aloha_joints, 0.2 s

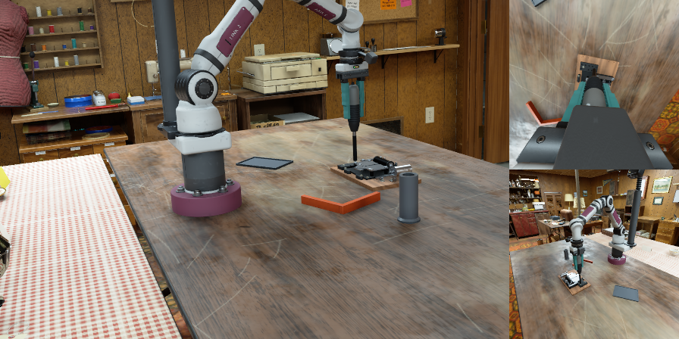R joints -13 37 82 -21 72 -103, 453 98 163, 1 -1 -100, 99 11 0, 32. Camera -315 -1402 450, 29 92 -25, 95 -32 -7
[-0.219, 0.640, 1.429, -0.364, 1.262, -1.803, 0.40]

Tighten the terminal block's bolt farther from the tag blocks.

[-0.223, 0.647, 1.426, -0.366, 1.261, -1.799, 0.00]
